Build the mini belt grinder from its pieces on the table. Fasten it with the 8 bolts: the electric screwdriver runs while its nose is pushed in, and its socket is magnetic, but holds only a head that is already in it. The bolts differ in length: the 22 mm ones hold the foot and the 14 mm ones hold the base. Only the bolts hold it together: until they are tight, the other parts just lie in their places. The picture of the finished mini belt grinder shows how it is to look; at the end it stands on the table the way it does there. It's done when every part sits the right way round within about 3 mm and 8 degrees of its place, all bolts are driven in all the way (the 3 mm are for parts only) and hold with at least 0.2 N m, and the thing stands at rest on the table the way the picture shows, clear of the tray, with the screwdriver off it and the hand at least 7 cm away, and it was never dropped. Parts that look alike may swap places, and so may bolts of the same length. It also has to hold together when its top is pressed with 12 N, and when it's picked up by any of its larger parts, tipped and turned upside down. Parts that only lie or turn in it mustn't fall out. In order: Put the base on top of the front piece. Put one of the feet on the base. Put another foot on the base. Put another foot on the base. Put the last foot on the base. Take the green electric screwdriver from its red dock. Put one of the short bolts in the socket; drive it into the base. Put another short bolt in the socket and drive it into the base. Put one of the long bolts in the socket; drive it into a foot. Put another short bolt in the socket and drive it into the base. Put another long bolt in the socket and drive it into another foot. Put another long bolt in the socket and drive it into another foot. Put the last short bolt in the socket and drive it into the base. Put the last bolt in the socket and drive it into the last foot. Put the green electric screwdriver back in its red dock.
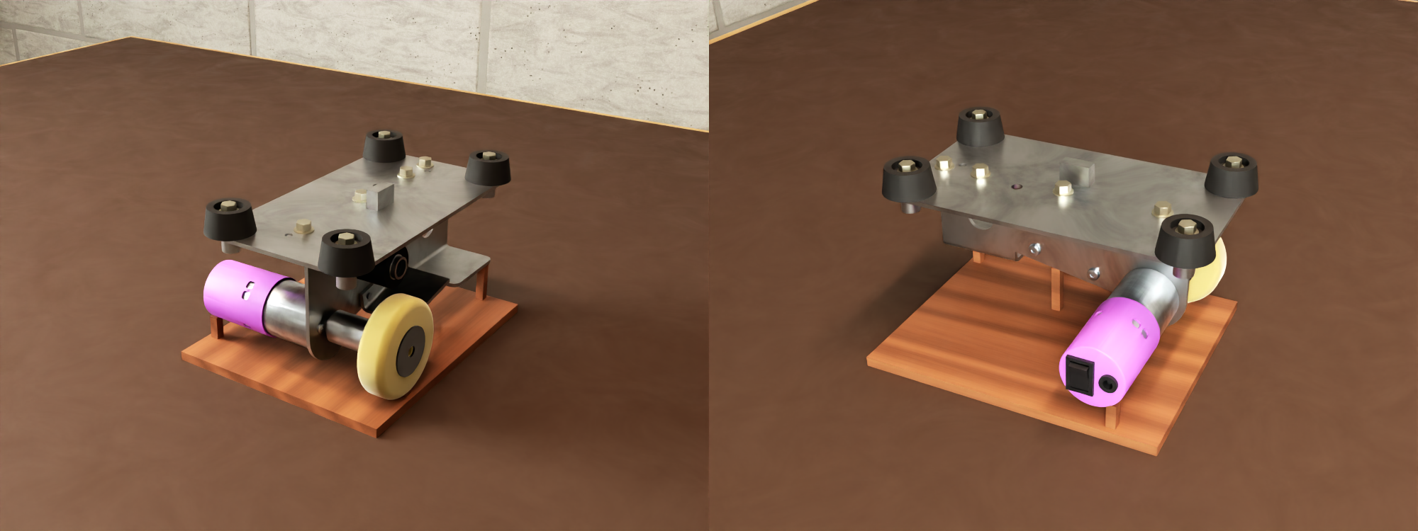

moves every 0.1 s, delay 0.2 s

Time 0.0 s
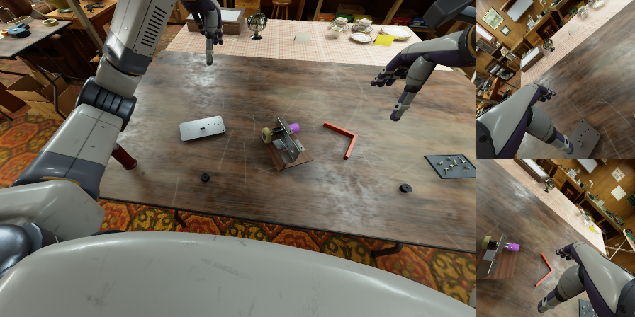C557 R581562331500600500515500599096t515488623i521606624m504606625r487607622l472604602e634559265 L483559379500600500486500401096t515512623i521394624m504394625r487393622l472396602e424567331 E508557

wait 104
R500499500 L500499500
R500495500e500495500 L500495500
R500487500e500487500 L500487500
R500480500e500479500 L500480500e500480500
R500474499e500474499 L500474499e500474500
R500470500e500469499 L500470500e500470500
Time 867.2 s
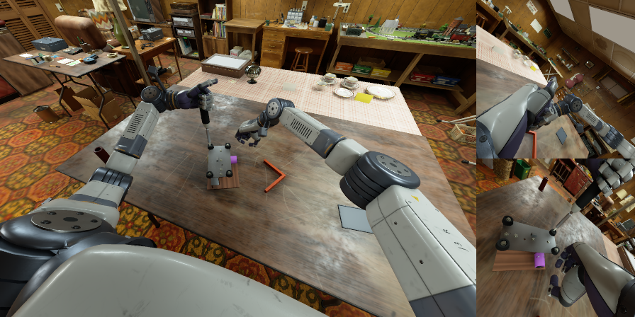C550 R508629380501600501411500546007t517531606i518563608m507544574r490540566l479539560e569575299 L480579380579505439439504421000t554400578i523463561m505469562r488472558l472459572e408606315 E522549

R500500500
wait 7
L501500500
L502501501
L502502502
L501502502
L500502501
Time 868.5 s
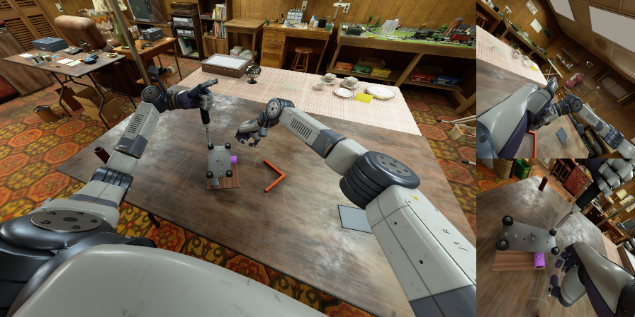C550 R509629380501600500411500546007t517531606i518563608m507544574r490540566l479539560e568575299 L481579380579505439439504421000t554400578i523463561m505469562r488472558l472459572e408606315 E522549

L500502499
L500502499
L500502499
L500502500
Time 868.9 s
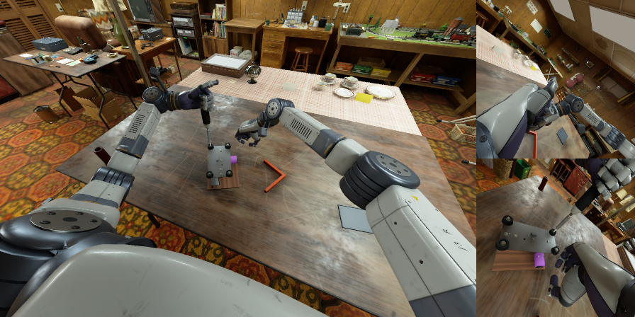C550 R509629380501600500411500546007t517531606i518563608m507544574r490540566l479539560e568575299 L481580381579505439439504421000t554400578i523463561m505469562r488472558l472459572e408606315 E522549

L500502500
L500502499
L500502498
L501502498
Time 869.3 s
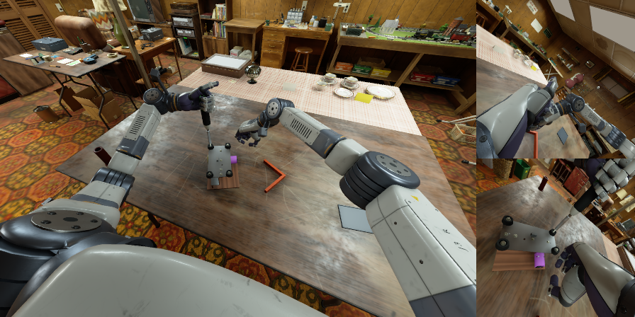C550 R509629380500600500411500546007t517531606i518563608m507544574r490540566l479539560e568575299 L481581381579505439439504421000t554400578i523463561m505469562r488472558l472459572e408607315 E522549

hold
L500501499
L500502500
L500503500
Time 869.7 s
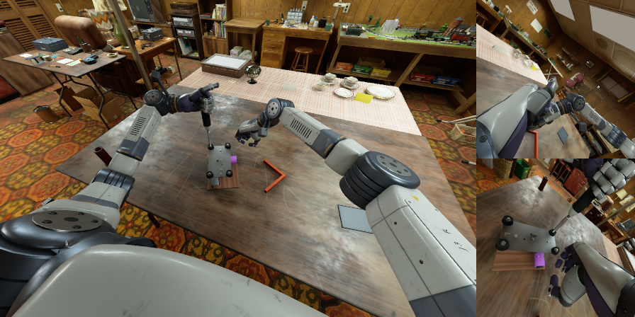C550 R509629380500600500411500546007t517531606i518563608m507544574r490540566l479539560e568575299 L481582380579505439439504421000t554400578i523463561m505469562r488472558l472459572e409607315 E522549

L500503500
L500502500
L500501499
L500501499
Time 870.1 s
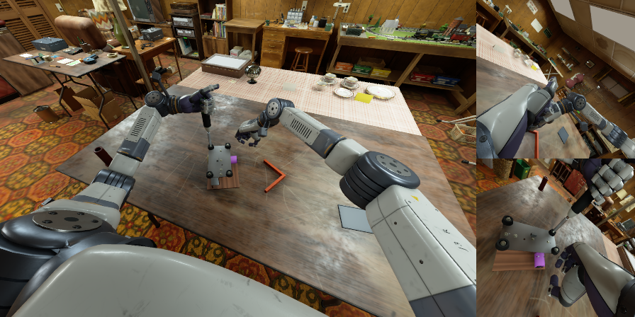C550 R509629380500600500411500546007t517531606i518563608m507544574r490540566l479539560e568575299 L481583380579505439439504421000t554400578i523463561m505469562r488472558l472459572e409608314 E522549

L500502499
hold
L500499500
hold
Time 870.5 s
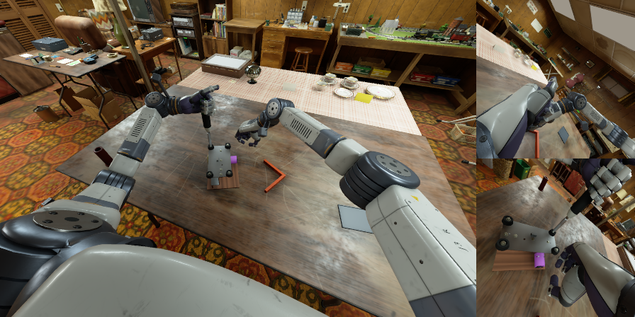C550 R509629380500600501411500546007t517531606i518563608m507544574r490540566l479539560e568575299 L481584380579505439439504421000t554400578i523463561m505469562r488472558l472459572e409608314 E522549

hold
hold
hold
hold
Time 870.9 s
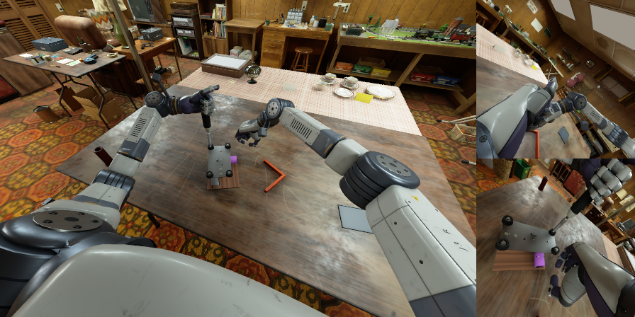C550 R509629380500600500411500546007t517531606i518563608m507544574r490540566l479539560e568575299 L481584380579505439439504421000t554400578i523463561m505469562r488472558l472459572e409608314 E522549

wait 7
L500500500
L499500501
L499501501
hold
L499500499
L500500498
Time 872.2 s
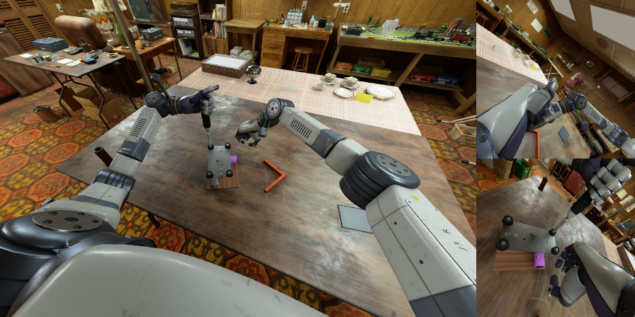C550 R509629380500600501411500546007t517531606i518563608m507544574r490540566l479539560e568575299 L481584381579505439439504421000t554400578i523463561m505469562r488472558l472459572e409608314 E522549

hold
L502500499
L502500500
L502500501
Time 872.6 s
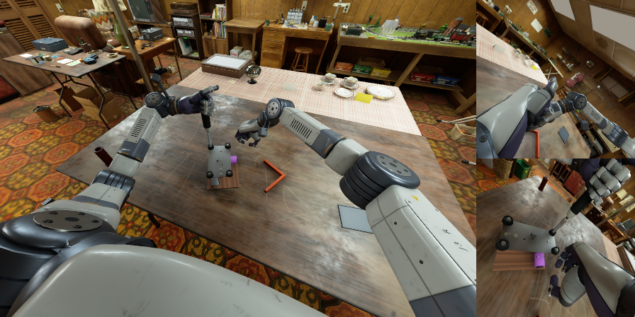C550 R509629380500600501411500546007t517531606i518563608m507544574r490540566l479539560e568575299 L481584380579505439439504421000t554400578i523463561m505469562r488472558l472459572e409608314 E522549

L501500502
L500500502
L499500502
L498500501
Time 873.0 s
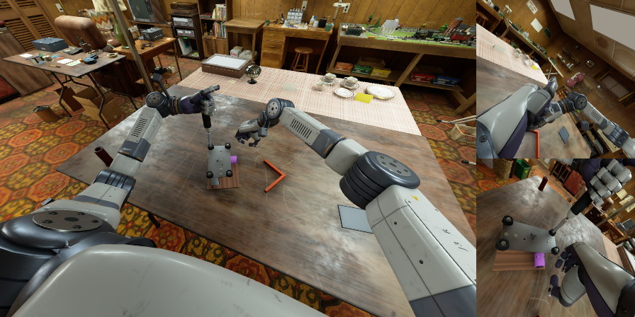C550 R509629380500600501411500546007t517531606i518563608m507544574r490540566l479539560e568575299 L481584381579505439439504421000t554400578i523463561m505469562r488472558l472459572e409608315 E522549

L497500500
L497500499
L498500498
L500500497
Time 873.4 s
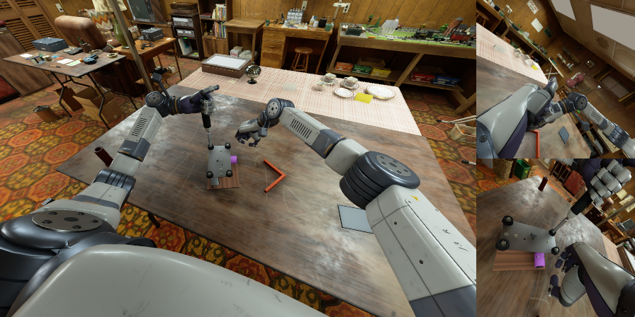C550 R508629380500600501411500546007t517531606i518563608m507544574r490540566l479539560e568575299 L481584381579505440439504421000t554400578i523463560m505469562r488472558l472459572e409608315 E522549

L501500498
L502500501
hold
hold
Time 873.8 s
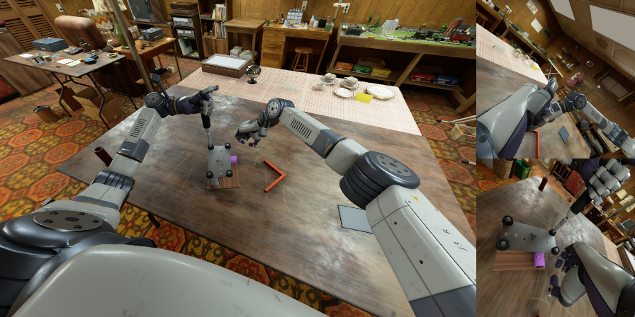C550 R509629380500600501411500546007t517531606i518563608m507544574r490540566l479539560e568575299 L481584380579505439439504421000t554400578i523463560m505470562r488472558l472459572e408608314 E522549

hold
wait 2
Le523516500
hold
hold
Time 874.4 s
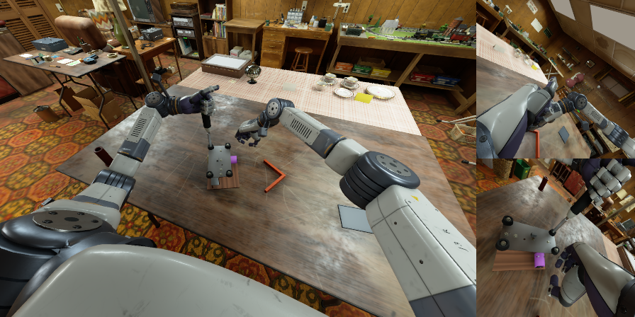C550 R509629380500600501411500546007t517531606i518563608m507544574r490540566l479539560e568575299 L481584381579505439439504421000t554400578i523463560m505470562r488472558l472459572e409608314 E522549

hold
hold
hold
hold
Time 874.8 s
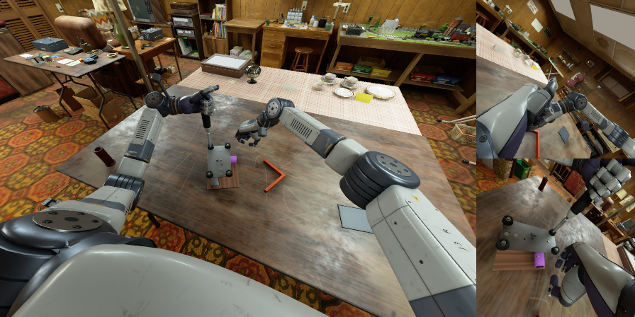C550 R508628380500600501411500546007t517531606i518563608m507544574r490540566l479539560e568575299 L481584381579505440439504421000t554400578i523463560m505470562r488472558l472459572e414612314 E522549

L501502500
L500503500
hold
L500504501
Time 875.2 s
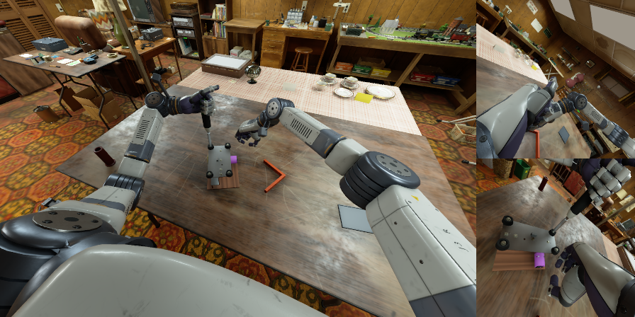C550 R508628380500600501411500546007t517531606i518563608m507544574r490540566l479539560e568575299 L481584381579506440439504421000t554400578i523463560m505469562r488472558l472459572e415612315 E522549

hold
L500503501
hold
hold
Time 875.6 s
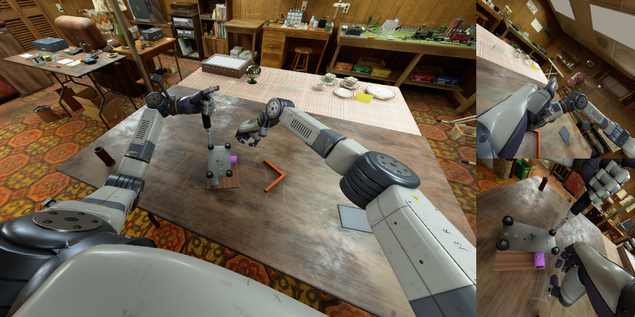C550 R508628380500600501411500546007t517531606i518563608m507544574r490540566l479539560e568575299 L481585381579506440439504421000t554400578i523463560m505469562r488472558l472459572e415612315 E522549

hold
L500503501
L500504501
hold
L500504500
L500505501
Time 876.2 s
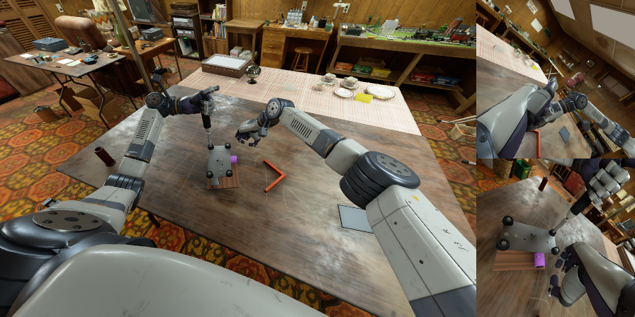C550 R508628380500600501411500546007t517531606i518563608m507544574r490540566l479539560e568575299 L481585381579506440439504421000t554400578i523463560m505469562r488472558l472459573e415612315 E522549

hold
L500504501
hold
L499504501
